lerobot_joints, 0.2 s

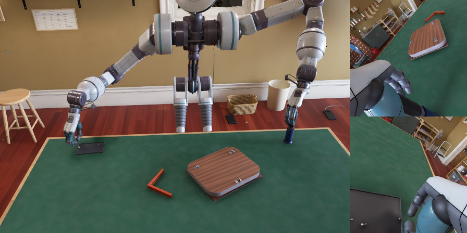R joints -7 42 39 107 47 -62 6, 445 -704 794, 0 0 -100, 94 -35 0, 1, tips 24 43 133, 27 74 136, 9 55 93. L joints 37 111 -52 125 102 -11 -26, 461 501 915, 5 7 -100, -83 56 -1, 56, tips 22 -19 153, 34 -96 155, 9 -96 154. Torso joints 477. Base. Camera 1793 -144 1795, -85 0 -53, 2 100 -3
{"right_j1.pos": -7.2, "right_j2.pos": 41.7, "right_j3.pos": 38.6, "right_j4.pos": 107.2, "right_j5.pos": 46.7, "right_j6.pos": -62.1, "right_j7.pos": 6.4, "right_grip.pos": 1, "right_thumb_x.pos": 24.3, "right_thumb_y.pos": 43.2, "right_thumb_z.pos": 132.8, "right_index_x.pos": 26.6, "right_index_y.pos": 74.0, "right_index_z.pos": 135.5, "right_middle_x.pos": 8.6, "right_middle_y.pos": 54.6, "right_middle_z.pos": 92.9, "left_j1.pos": 37.1, "left_j2.pos": 111.3, "left_j3.pos": -51.5, "left_j4.pos": 124.7, "left_j5.pos": 102.2, "left_j6.pos": -11.5, "left_j7.pos": -25.8, "left_grip.pos": 47, "left_thumb_x.pos": 21.5, "left_thumb_y.pos": -19.5, "left_thumb_z.pos": 153.1, "left_index_x.pos": 34.1, "left_index_y.pos": -95.6, "left_index_z.pos": 154.6, "left_middle_x.pos": 9.2, "left_middle_y.pos": -96.4, "left_middle_z.pos": 154.3, "t1.pos": 476.7, "forward.pos": 0.0, "left.pos": 0.0, "turn_left.pos": 0.0}

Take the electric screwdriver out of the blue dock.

{"right_j1.pos": -7.2, "right_j2.pos": 41.7, "right_j3.pos": 38.5, "right_j4.pos": 107.2, "right_j5.pos": 46.7, "right_j6.pos": -62.2, "right_j7.pos": 6.5, "right_grip.pos": 1, "right_thumb_x.pos": 24.4, "right_thumb_y.pos": 43.9, "right_thumb_z.pos": 132.9, "right_index_x.pos": 26.3, "right_index_y.pos": 73.8, "right_index_z.pos": 135.4, "right_middle_x.pos": 8.6, "right_middle_y.pos": 54.7, "right_middle_z.pos": 93.0, "left_j1.pos": 42.3, "left_j2.pos": 113.3, "left_j3.pos": -52.3, "left_j4.pos": 125.9, "left_j5.pos": 107.8, "left_j6.pos": -15.4, "left_j7.pos": -29.2, "left_grip.pos": 47, "left_thumb_x.pos": 21.7, "left_thumb_y.pos": -19.3, "left_thumb_z.pos": 153.1, "left_index_x.pos": 34.0, "left_index_y.pos": -95.7, "left_index_z.pos": 154.5, "left_middle_x.pos": 9.2, "left_middle_y.pos": -96.5, "left_middle_z.pos": 154.3, "t1.pos": 476.7, "forward.pos": 0.0, "left.pos": -0.1, "turn_left.pos": 0.0}
